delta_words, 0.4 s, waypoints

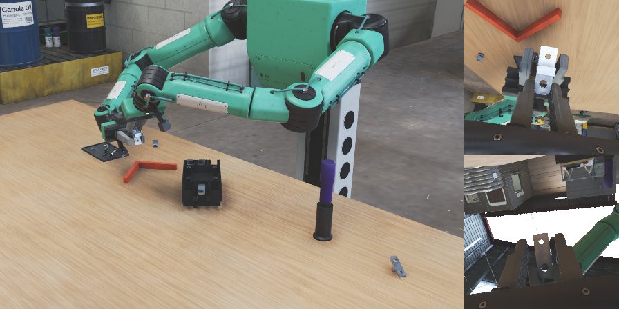R -265 570 1550, 53 0 -85, 85 0 53, 30. L -265 530 1547, -35 74 57, -85 1 -53, 17. Camera 1479, 0 37 93, 100 -1 0

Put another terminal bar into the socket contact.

R left 14 down 9 away 64 tipaway 12 cw 1 tipleft 4 L right 31 up 9 near 5 tipnear 6 cw 1 tipleft 1 close 17
